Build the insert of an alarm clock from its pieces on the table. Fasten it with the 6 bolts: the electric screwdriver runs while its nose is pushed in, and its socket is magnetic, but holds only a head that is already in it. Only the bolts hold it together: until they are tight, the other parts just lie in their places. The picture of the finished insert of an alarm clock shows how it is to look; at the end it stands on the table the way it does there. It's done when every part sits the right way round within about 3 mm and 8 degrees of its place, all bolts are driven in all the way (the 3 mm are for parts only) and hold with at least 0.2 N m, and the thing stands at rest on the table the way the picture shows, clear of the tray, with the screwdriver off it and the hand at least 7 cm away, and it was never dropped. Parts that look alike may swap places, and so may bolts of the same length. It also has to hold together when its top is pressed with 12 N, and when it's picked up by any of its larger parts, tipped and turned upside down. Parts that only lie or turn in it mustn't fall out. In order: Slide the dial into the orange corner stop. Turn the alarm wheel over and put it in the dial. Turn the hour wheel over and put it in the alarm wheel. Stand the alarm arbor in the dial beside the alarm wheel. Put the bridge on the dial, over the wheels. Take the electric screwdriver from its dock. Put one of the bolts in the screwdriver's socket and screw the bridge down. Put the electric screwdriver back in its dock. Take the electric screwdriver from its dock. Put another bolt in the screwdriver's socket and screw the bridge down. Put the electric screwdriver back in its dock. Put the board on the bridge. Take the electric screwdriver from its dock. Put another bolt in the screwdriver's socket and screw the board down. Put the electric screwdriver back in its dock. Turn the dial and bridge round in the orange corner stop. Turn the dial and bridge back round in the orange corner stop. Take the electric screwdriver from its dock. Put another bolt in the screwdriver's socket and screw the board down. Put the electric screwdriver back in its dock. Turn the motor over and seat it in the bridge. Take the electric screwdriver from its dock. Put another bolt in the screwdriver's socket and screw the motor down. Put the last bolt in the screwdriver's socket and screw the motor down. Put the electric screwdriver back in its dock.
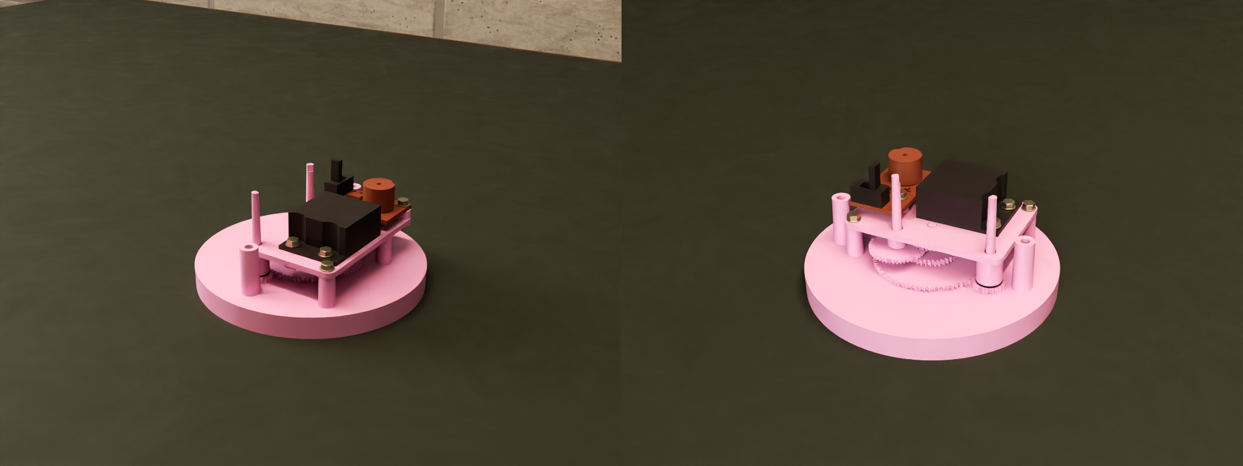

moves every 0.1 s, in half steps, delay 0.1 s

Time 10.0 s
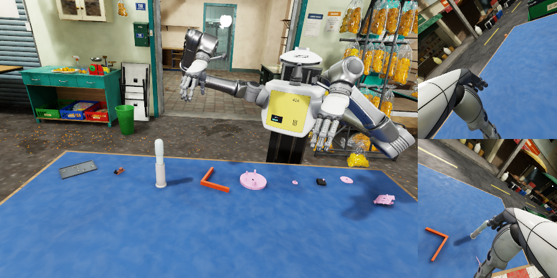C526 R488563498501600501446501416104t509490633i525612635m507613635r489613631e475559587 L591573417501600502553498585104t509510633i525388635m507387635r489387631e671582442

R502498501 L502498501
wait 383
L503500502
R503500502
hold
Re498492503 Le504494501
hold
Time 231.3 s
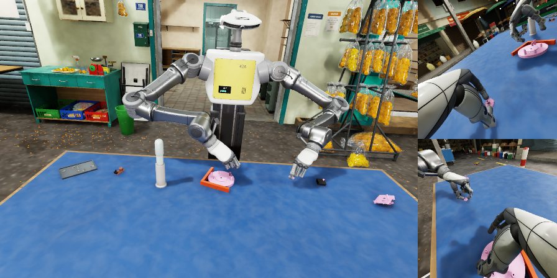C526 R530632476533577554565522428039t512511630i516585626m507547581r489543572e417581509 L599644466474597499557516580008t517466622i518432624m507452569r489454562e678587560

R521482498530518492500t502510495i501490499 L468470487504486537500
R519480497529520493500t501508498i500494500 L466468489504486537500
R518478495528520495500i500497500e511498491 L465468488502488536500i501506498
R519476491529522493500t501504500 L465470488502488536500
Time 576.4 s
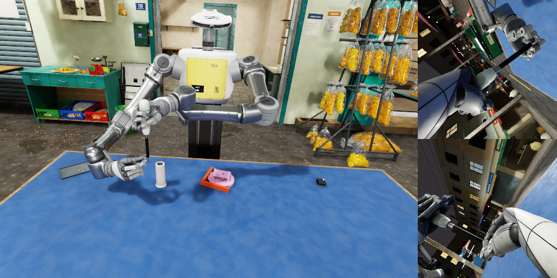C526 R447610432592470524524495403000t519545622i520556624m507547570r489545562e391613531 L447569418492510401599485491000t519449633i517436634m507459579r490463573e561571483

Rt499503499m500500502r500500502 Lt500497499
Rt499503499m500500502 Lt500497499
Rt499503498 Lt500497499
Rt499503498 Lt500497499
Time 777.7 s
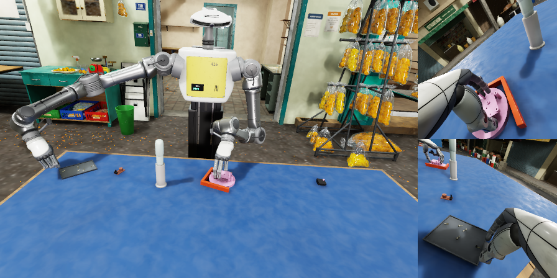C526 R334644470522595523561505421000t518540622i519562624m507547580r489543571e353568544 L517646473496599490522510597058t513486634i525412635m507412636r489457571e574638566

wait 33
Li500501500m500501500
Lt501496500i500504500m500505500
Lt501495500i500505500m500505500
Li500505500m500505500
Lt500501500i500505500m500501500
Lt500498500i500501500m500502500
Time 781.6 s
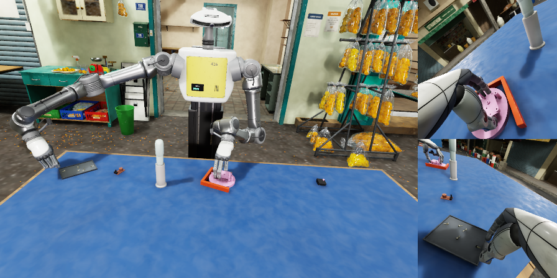C526 R334644470522595523561505421000t518540622i519562624m507547580r489543571e353568544 L517646473496599490522510597052t513484634i525416635m507416636r489457571e574638566

Lt500492499i500502500m500504499r500500498
Lt501487498i500503499m500505498r500500497
Lt501487498i500505499m500505498r500500497
Lt501487498i499506499m500507498r500500497
Lt501488499r500500497
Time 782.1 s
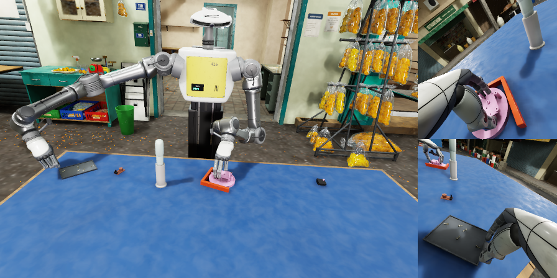C526 R334644470522595523561505421000t518540622i519562624m507547580r489543571e353568544 L517646473496599490522510597050t513482634i526416635m507416635r489456569e574638566

Lt501488499r500500497
Lt501488499r500500497
Lt501488498m499507499r500499497
Lt501488498r500499497
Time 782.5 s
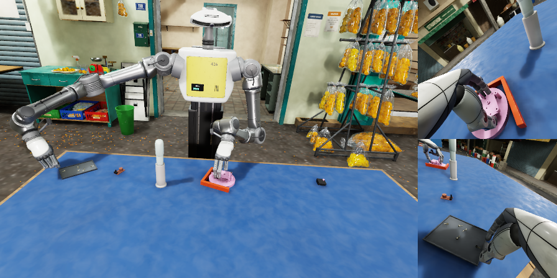C526 R334644470522595523561505421000t518540622i519562624m507547580r489543571e353568544 L517646473496599490522510597050t513483634i525417635m507416635r489456565e574638566

Lt501488498i500506499m500506499r500499497
Lt500489499i500505500
Lt500490499r500499498
Lt500489499r499498499
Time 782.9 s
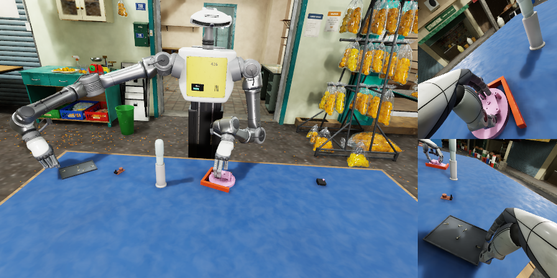C526 R334644470522595523561505421000t518540622i519562624m507547580r489543571e353568544 L517646473496599490522511597043t514479634i525420635m507421634r489455561e574638566

Lt500489498
Lt500489498
Lt500489498
Lt500490498
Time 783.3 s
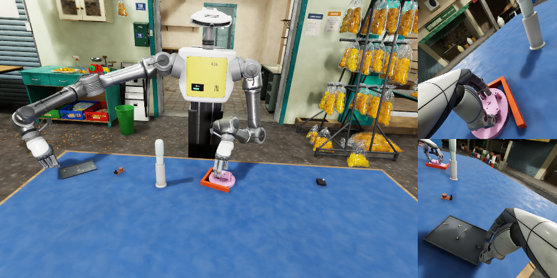C526 R334644470522595523561505421000t518540622i519562624m507547580r489543571e353568544 L517646473496599490522511597043t514479634i525420635m507421634r489453560e574638566

Lt500490498
Lt501489498
Lt501489498
Lt501489498
Lt501489498
Lt501490498
Lt501490498
Lt501490498
Lt501489499
Lt501489499
Lt501489499
Lt501489498i500505499
Lt501490498
Lt501490498
Lt501489498
Lt501489499
Lt501489499
Lt501489499
Lt501489498
Lt501489498
Lt501489498
Lt501489498
Lt501489498
Lt501489498
Lt501489498
Lt501489498
hold
hold
Lm499504500
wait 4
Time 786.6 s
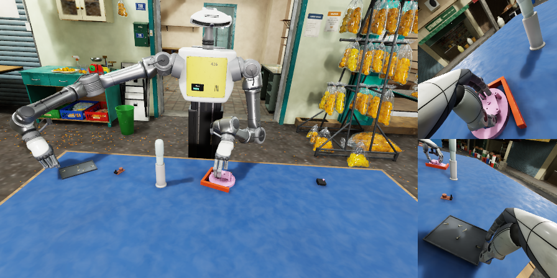C526 R334644470522595523561505421000t518540622i519562624m507547580r489543571e353568544 L517646473496599489522511597044t513480634i525420635m507421635r488453560e574638566

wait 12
Lt501494499i499503500m500503500
Lt500499500i500501500m500501500
Lt500501500i500499500m500499500
L502502501
Lt500501500i500499500m500498500
Li500499500
Lt499504500i500496500m500496500
Lt499508500i500491500m500491500r500502504
Lt499509499r501503507
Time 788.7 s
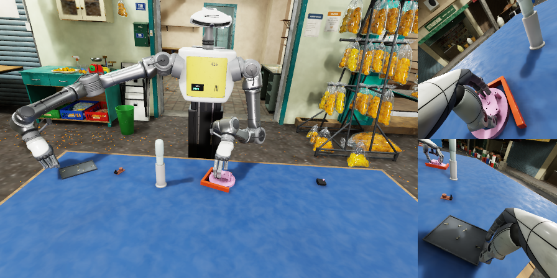C526 R334644470522595523561505421000t518540622i519562624m507547580r489543571e353568544 L517646473496599490522510597048t513482634i525418635m507418635r488453560e574638566

Lt499505499r501503507
Lt500501500m500498501r500501506
Lr500500504
Lr500500503
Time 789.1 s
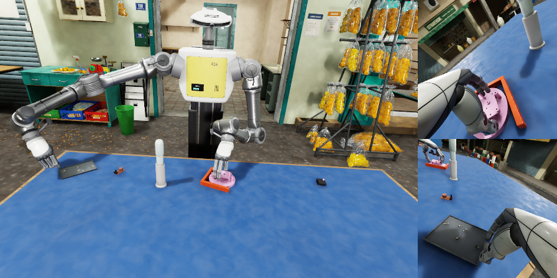C526 R334644470522595523561505421000t518540622i519562624m507547580r489543571e353568544 L517646473496599490522510597064t512490633i525410635m507409635r489457568e574638566

hold
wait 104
L502496501
L502492501
L502482501
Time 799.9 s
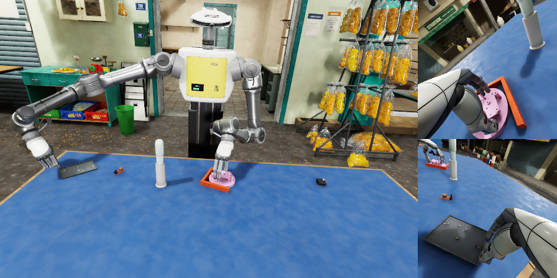C526 R334644470522595523561505421000t518540622i519562624m507547580r489543571e353568544 L517646473496599490522510597063t512489634i525410635m507409636r489457571e574638566

L500472500i500499500
L500464500t499504500i500496500m500496500e496498471
L502458504t499507500i500492500m500493500
L502462504t498510500i500490500m500490500
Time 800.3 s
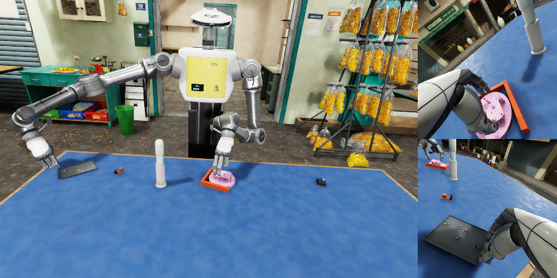C526 R334644470522595523561505421000t518540622i519562624m507547580r489543571e353568544 L517640473496599490522511597067t512491634i525407635m507407636r489457571e574638562

L500468503t499509500i500491500m500491500
L500482503
hold
Lt500501500i500499500
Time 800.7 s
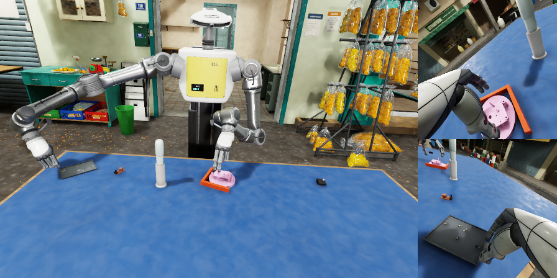C526 R334644470522595523561505421000t518540622i519562624m507547580r489543571e353568544 L517635473496599490522511597088t510501634i525397635m507397636r489457571e572637559

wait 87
Lt500501500i500498501m500499500r500500502
Lt499504500i500495501m500496500r499501517
Lt499507500i499493500m500493500r498485545
Lt499507499i499494499m500492500r498453556
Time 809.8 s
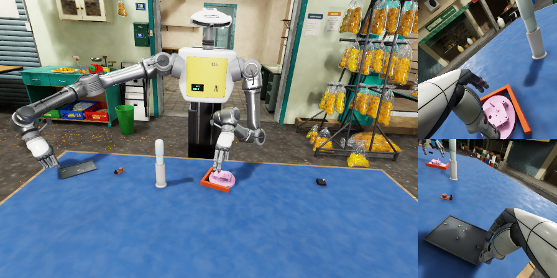C526 R334644470522595523561505421000t518540622i519562624m507547580r489543571e353568544 L517635473496599490522510597095t510504634i526392636m507394636r489459582e572637559

Lr500437541
Lr501446515
Lr502476501
Lr501488498
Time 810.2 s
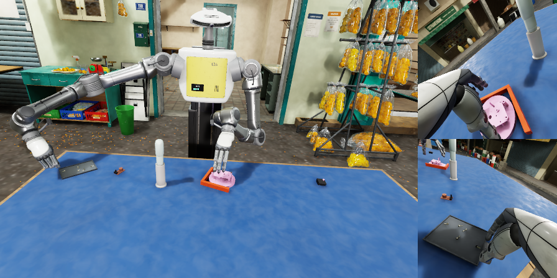C526 R334644470522595523561505421000t518540622i519562624m507547580r489543571e353568544 L517635473496599490522510597104t509510633i525388635m507388636r488394633e572637559

hold
hold
hold
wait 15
L490492500498502496500
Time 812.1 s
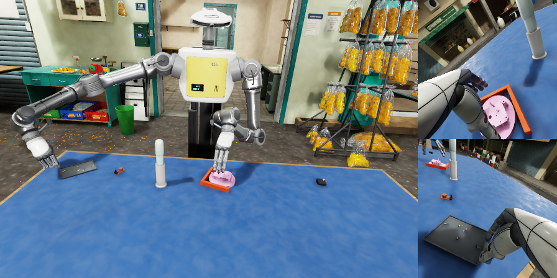C526 R334644470522595523561505421000t518540622i519562624m507547580r489543571e353568544 L517635473496599490522510597104t509510633i525387635m507388636r489387631e572637559

L474484499496506492500e501490464
L455472498490510486500e505482437
L440460499485514482500
L427454503483516479500e471478419
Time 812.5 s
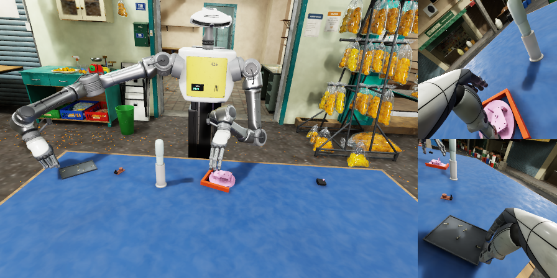C526 R334644470522595523561505421000t518540622i519562624m507547580r489543571e353568544 L511631472502599486527513596104t509510633i525387635m507388636r489387631e573635552

L422454507483516476500e472466404
L423454502481518475500
L422456497481518475500
L424460501481518475500
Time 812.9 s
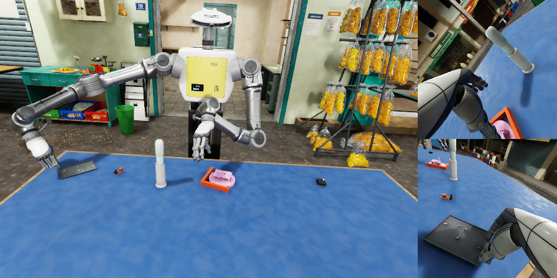C526 R334644470522595523561505421000t518540622i519562624m507547580r489543571e353568544 L495621472517594472541519589104t509510633i525387635m507388636r489387631e565629534

L429468507482518477500e450468446
L444478514482520477500
L458488522481520475500
L466498525481518475500e480488486
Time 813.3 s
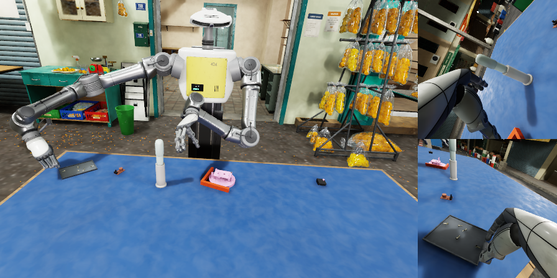C526 R334644470522595523561505421000t518540622i519562624m507547580r489543571e352568544 L480614472529585456557522579104t509510633i525387635m507388636r489387631e554623522

L467502526480518476500e481494496
L469502527480518476500
L470502525481518475500
L471502524481518475500
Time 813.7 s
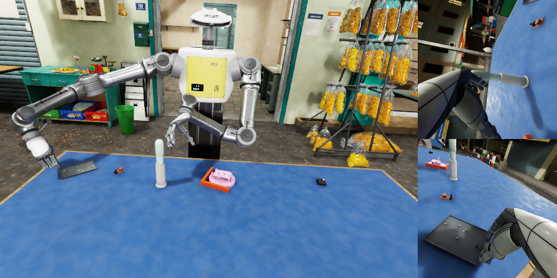C526 R334644470522595523561505421000t518540622i519562624m507547580r489543571e353568544 L472614477537570439571521568104t509510633i525387635m507388636r489387631e551621520

L471502524481518475500
L473502520483518476500
L472504515483518476500
L474504506481518475500
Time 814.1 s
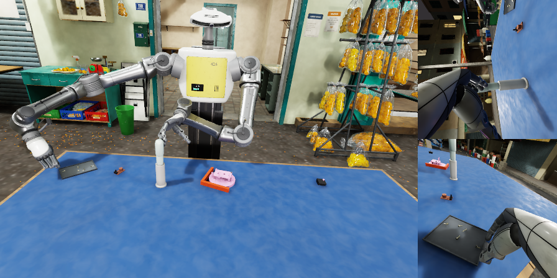C526 R334644470522595523561505421000t518540622i519562624m507547580r489543571e353568544 L465614481541552425583514555104t509510633i525387635m507388636r489387631e547617516

L476504496481518475500
L476502486481518475500e496468463
L476502478483518476500
L474502477483518476500
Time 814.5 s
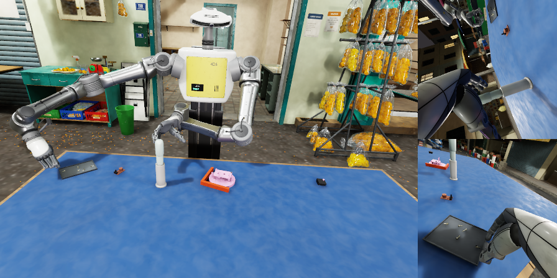C526 R334644470522595523561505421000t518540622i519562624m507547580r489543571e352568544 L459614480538532413591504541104t509510633i525387635m507388636r489387631e546612510

L474502477483518476500
L478502480483518479500
L483502483485516480500
L488500489490512486500
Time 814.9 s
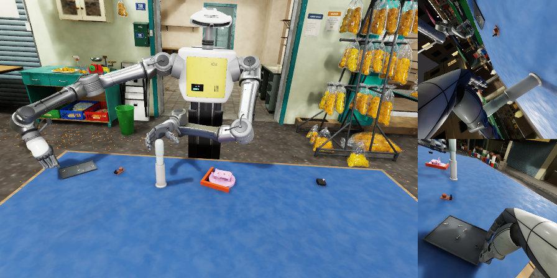C526 R334644470522595523561505421000t518540622i519562624m507547580r489543571e352568544 L453614475531514406595492530104t509510633i525387635m507388636r489387631e545605504

L493498493496506492500
L498498499497502498500
hold
hold
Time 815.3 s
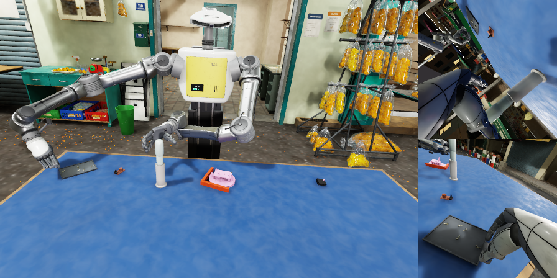C526 R334644470522595523561505421000t518540622i519562624m507547580r489543571e352568544 L450614473526506404596486525104t509510633i525387635m507388636r489387631e544603502

L502498501
hold
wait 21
L503500495
L506502485
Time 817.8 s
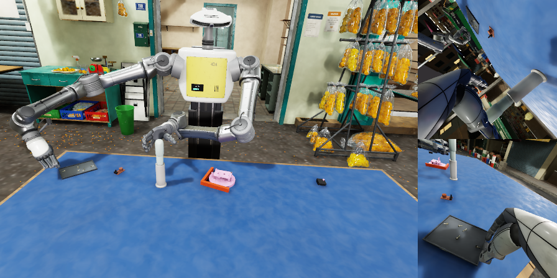C526 R334644470522595523561505421000t518540622i519562624m507547580r489543571e352568544 L450615473526506404596486525104t509510633i525387635m507388636r489387631e544603502

L512502469500502500500e515484486
L516502453
L518502442
L519500438
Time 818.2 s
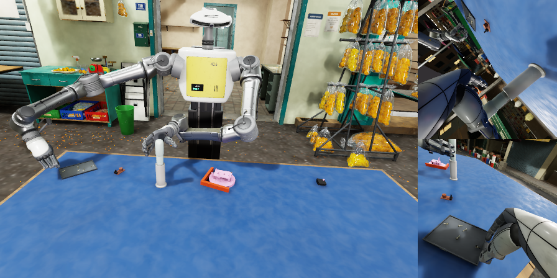C526 R334644470522595523561505421000t518540622i519562624m507547580r489543571e352568544 L452616464526506404596486525104t509510633i525387635m507388636r489387631e548600499

L518502437e521476480
L517504441
L516502450
L512500462
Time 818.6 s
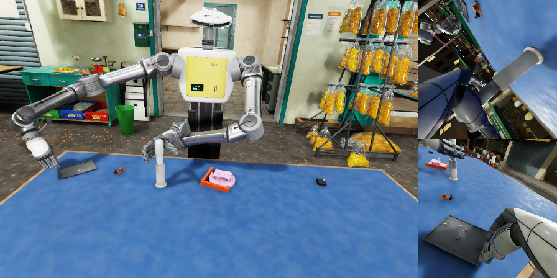C526 R334644470522595523561505421000t518540622i519562624m507547580r489543571e352568544 L456617451526506404596486525104t509510633i525387635m507388636r489387631e553596496

L511498471
L510498478
L507498483
L504500488
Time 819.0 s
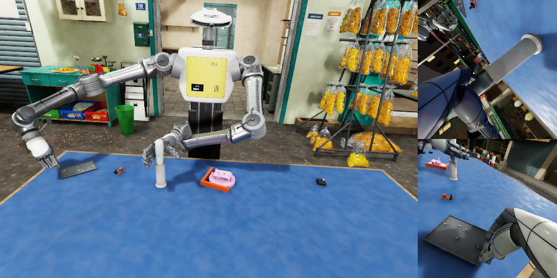C526 R334644470522595523561505421000t518540622i519562624m507547580r489543571e352568544 L458617444525506404596486524104t509510633i525387635m507388636r489387631e556594494

L502500494
L501498498
hold
hold
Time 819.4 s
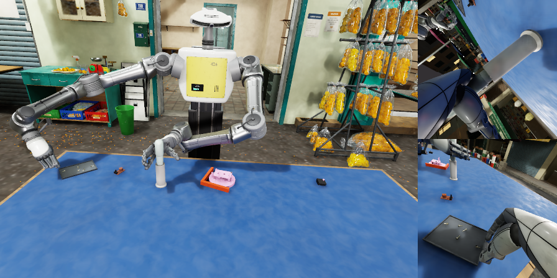C526 R334644470522595523561505421000t518540622i519562624m507547580r489543571e352568544 L458617443525506403596486524104t509510633i525387635m507388636r489387631e556594494

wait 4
Li499500500m499505500r500501500
Li496500500m498527495r499519501
Li494500500m499555475r499553487
Li493501500m500554455r499564460
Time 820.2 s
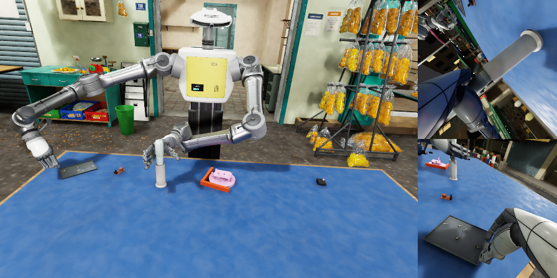C526 R334644470522595523561505421000t518540622i519562624m507547580r489543571e352568544 L458617443525506403596486524098t509510633i522387635m505406633r488399632e556594494

Lm501534453r500546444
Lm501512474r501518458
Lm501503492
Lm500501497r501500490
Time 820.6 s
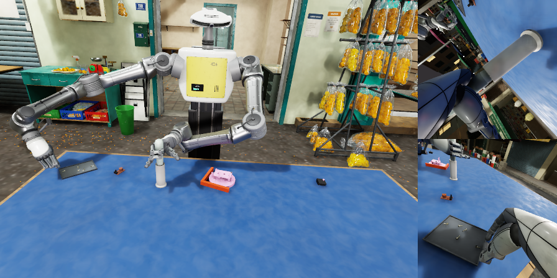C526 R334644470522595523561505421000t518540622i519562624m507547580r489543571e352568544 L458617443525506403596486524074t509510633i516388634m506452586r489458581e556594494

L504498501m500501496r501498491
Lt501495501i500505501m500500494r500498490
Lt501493501i500508501r500498492
Lt501493501m500500496
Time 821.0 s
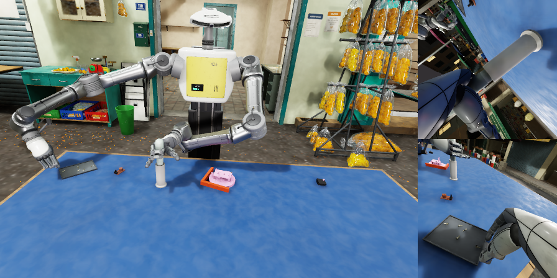C526 R334644470522595523561505421000t518540622i519562624m507547580r489543571e352568544 L458617443525507403596486524069t509507634i516392635m506453584r489459579e556594494

Lt501496500i500505500
Lt501497500i500505500
Lt501497500i500505500
Lt501496500i500505500
Lt501496500i500505500
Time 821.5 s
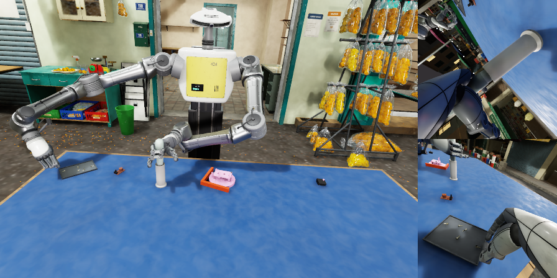C526 R334644470522595523561505421000t518540622i519562624m507547580r489543571e352568544 L458617443525507404596486524057t510501634i517401636m506454583r489459579e556594494

Lt501496500i500505500
Lt501496500i500505500
Lt501496500i500505500
Lt501496500i500505500
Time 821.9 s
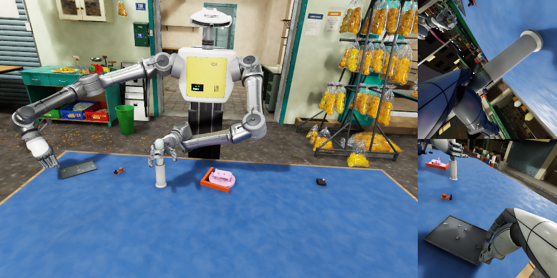C526 R334644470522595523561505421000t518540622i519562624m507547580r489543571e352568544 L458617443525507404596486524049t511495634i517407636m506454583r489459579e556594494

Lt501496500i500505500
Lt501496500i500505500
Lt501496500i500505500
Li500505500
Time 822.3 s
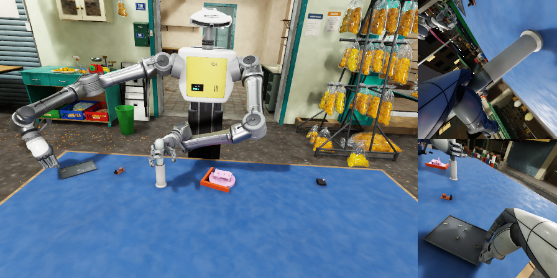C526 R334644470522595523561505421000t518540622i519562624m507547580r489543571e352568544 L458617443525507404596486524041t512491634i517413636m506454583r489459579e556594494

Lt501497500i500505500
Li500505500
Lt500497500i499505500
Lt500497500i499505500
